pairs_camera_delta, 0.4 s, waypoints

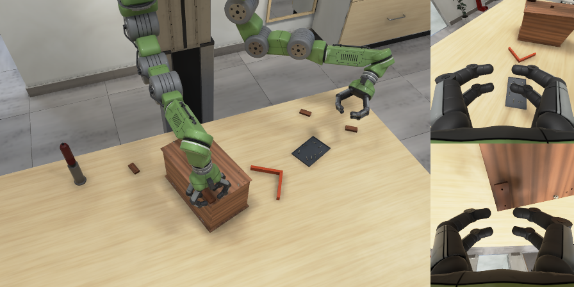R -16 173 1174, 14 69 71, 88 -41 23, 33, tips 18 -25 131, 18 25 131, -18 25 131, -18 -24 130. L 492 -108 1385, -55 84 -2, -76 -49 42, 27, tips 18 22 131, 18 -22 130, -18 -22 131, -18 22 131. Base. Camera 1988, 0 -65 -76

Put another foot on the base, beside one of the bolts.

R: position x=-46 y=+8 z=-19 rotation rx=+4.2 ry=+31.2 rz=+10.0 grip=+1 thumb thumb_x=+0 thumb_y=+0 thumb_z=+0 index index_x=+0 index_y=+0 index_z=+0 middle middle_x=+0 middle_y=+0 middle_z=+0 ring ring_x=+0 ring_y=+0 ring_z=+0 | L: position x=+49 y=+5 z=+78 rotation rx=+13.4 ry=+24.6 rz=+4.6 grip=+5 thumb thumb_x=+0 thumb_y=+2 thumb_z=+0 index index_x=+0 index_y=-3 index_z=+0 middle middle_x=+0 middle_y=-2 middle_z=+0 ring ring_x=+0 ring_y=+1 ring_z=+0 | base forward=+0 left=+0 turn_left=+0.0
